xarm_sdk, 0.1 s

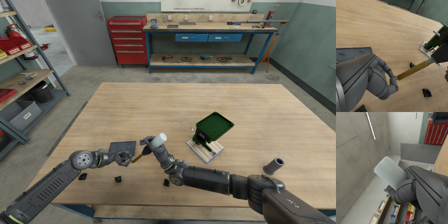R 415 88 249, -19 71 68, 98 16 11, 0, tips 15 44 98, 17 46 104, 4 37 100, -10 42 103, -24 63 92. L 410 170 91, -26 -80 -54, -93 6 36, 0, tips 15 -34 90, 16 -46 91, 6 -37 54, -8 -36 48, -18 -35 44. Base. Camera 136 2 676, 72 0 -69, 0 -100 0
right.set_servo_cartesian([415.5, 88.3, 248.5, 9.0, -46.4, -87.2])
right.set_gripper_position(0)
right.move_thumb(14.8, 43.9, 97.5)
right.move_index(17.3, 46.4, 104.4)
right.move_middle(4.2, 37.2, 100.5)
right.move_ring(-10.1, 41.8, 102.6)
right.move_little(-24.0, 62.7, 91.9)
left.set_servo_cartesian([410.2, 170.3, 91.1, 145.9, -49.5, -66.6])
left.set_gripper_position(0)
left.move_thumb(15.0, -33.9, 90.1)
left.move_index(15.8, -45.8, 91.3)
left.move_middle(5.6, -37.4, 53.5)
left.move_ring(-8.5, -35.9, 48.1)
left.move_little(-18.4, -34.6, 43.5)
base.move(0.0, 0.0, 0.0)

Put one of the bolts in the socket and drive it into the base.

right.set_servo_cartesian([415.2, 88.8, 249.6, 9.1, -46.2, -87.3])
right.move_thumb(22.3, 71.7, 74.6)
right.move_index(16.4, 19.2, 88.2)
right.move_middle(4.2, 37.0, 99.4)
right.move_ring(-10.6, 40.7, 102.3)
right.move_little(-24.2, 63.0, 92.0)
left.set_servo_cartesian([409.3, 169.1, 91.1, 145.9, -49.4, -66.6])
left.move_thumb(15.8, -37.3, 88.0)
left.move_index(16.4, -41.6, 89.5)
left.move_middle(5.6, -37.3, 53.0)
left.move_ring(-8.5, -36.0, 48.1)
left.move_little(-18.2, -34.6, 43.6)
